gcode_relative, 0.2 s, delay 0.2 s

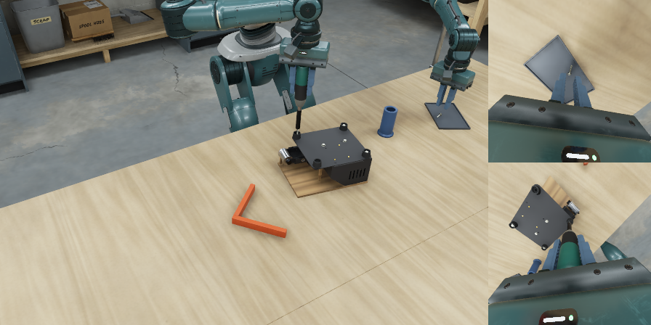R 476 -225 231, 0 0 -100, -71 -70 0, 30. L 523 304 51, 0 1 -100, -98 -18 0, 16. Base. Camera 1260 -852 794, -67 40 -63, 51 86 0

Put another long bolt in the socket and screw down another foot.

T1 G91 G1 X-0.6 Y0.9 Z-5.4 A0.0 B0.0 C0.0 S0.0
